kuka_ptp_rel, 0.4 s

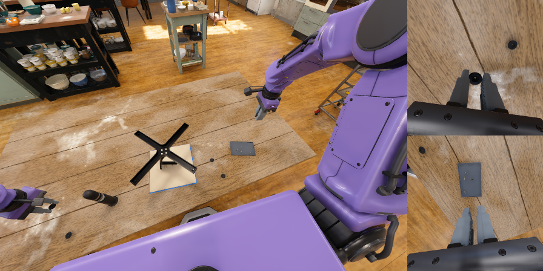R joints 154 6 -19 109 19 -52 91, 461 -380 282, 1 0 -100, 98 -17 1, 13. L joints 144 115 33 99 -78 -106 90, 356 572 126, 0 1 -100, -88 47 1, 23. Torso joints 808. Base. Camera 119 -19 752, 54 -15 -83, -27 -96 0

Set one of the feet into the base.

R: PTP_REL {A1 -0.14, A2 0.08, A3 0.00, A4 -0.09, A5 -0.02, A6 0.05, A7 -0.05}
L: PTP_REL {A1 4.33, A2 -21.65, A3 -13.36, A4 4.34, A5 8.71, A6 13.82, A7 6.01}
L: GRIP(0.0)
